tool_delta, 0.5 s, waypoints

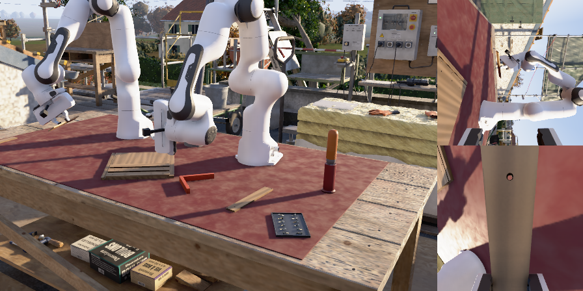R -722 469 1996, 54 84 -8, -83 54 14, 33. L -259 392 1626, -84 0 54, 0 -100 0, 55. Camera 1341, 0 28 96, 100 -1 0

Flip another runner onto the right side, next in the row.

R617345565546514513467 L500500500
